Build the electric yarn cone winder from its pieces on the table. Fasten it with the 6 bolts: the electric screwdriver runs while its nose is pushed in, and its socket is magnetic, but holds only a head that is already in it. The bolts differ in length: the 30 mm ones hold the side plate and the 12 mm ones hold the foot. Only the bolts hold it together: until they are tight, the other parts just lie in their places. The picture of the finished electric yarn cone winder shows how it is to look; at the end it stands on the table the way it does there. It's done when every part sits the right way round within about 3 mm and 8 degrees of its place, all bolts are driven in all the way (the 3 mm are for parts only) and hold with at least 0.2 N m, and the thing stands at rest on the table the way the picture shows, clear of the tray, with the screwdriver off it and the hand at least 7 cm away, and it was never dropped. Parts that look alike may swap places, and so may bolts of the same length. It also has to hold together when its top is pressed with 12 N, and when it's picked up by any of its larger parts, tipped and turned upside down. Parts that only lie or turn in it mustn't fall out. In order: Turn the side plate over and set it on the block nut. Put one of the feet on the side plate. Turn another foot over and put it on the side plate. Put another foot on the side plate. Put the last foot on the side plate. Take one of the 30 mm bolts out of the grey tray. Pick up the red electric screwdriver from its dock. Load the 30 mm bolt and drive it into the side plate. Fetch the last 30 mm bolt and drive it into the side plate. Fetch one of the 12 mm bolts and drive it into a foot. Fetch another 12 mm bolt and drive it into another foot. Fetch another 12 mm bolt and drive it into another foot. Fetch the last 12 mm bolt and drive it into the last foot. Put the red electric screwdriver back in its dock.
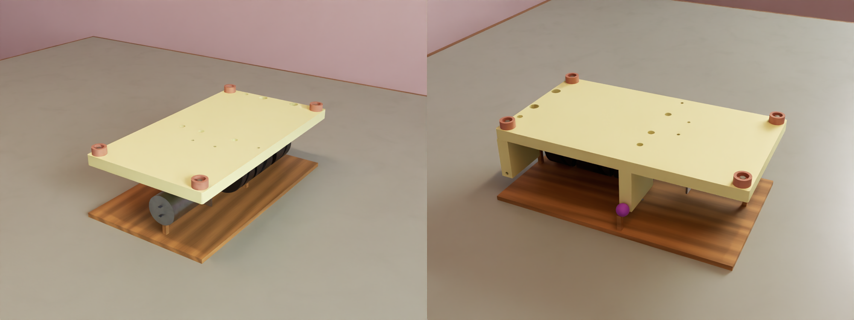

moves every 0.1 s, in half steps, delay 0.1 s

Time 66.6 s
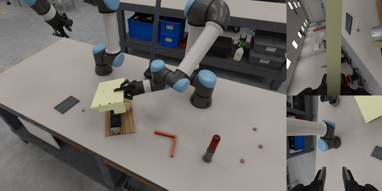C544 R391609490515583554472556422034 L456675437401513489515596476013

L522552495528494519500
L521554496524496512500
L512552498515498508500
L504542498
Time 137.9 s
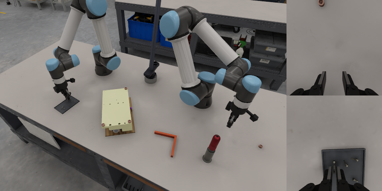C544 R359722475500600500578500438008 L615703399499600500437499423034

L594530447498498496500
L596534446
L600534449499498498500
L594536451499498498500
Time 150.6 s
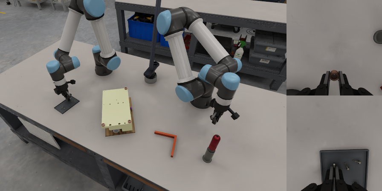C544 R359725474500600500579500439002 L593702404501600498424500435018

L400488542502510504500
L401490540501510502500
L398492537501512502500
L399492539501512502500
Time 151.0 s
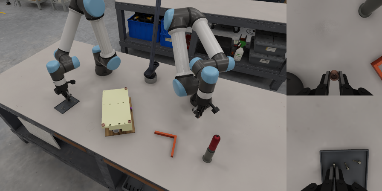C544 R359725474500600500579500439002 L571700413501600498420500440018

L400488542501510502500
L404488541502510504500
L406492540502512504500
L404494541501512502500
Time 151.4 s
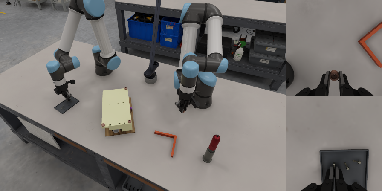C544 R359725474500600500579500439002 L550697422501600499415500447018

L402494542501510502500
L403492539502510504500
L403492539502512504500
L403492539501512502500
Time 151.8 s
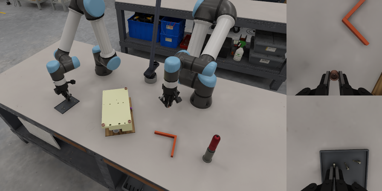C544 R359725474500600500579500439002 L529696431501600499411500454018

L399490539501510502500
L397490540502510504500
L395490541502510504500
L398492542501510502500
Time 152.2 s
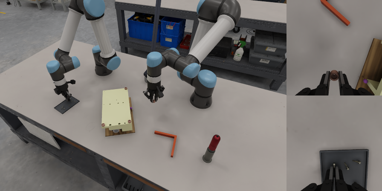C544 R359725474500600500579500439002 L508694439501600499408500462018

L399496539501510502500
L400500538502510504500
L401504540502512504500
L400502542501510502500
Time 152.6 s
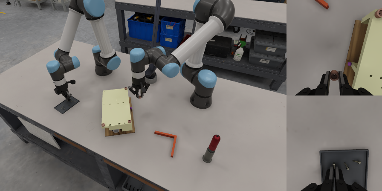C544 R359725474500600500579500439002 L486693448501600499405500469018

L400500545501510502500
L398500546501510502500
L397500544502510504500
L395502541502508504500
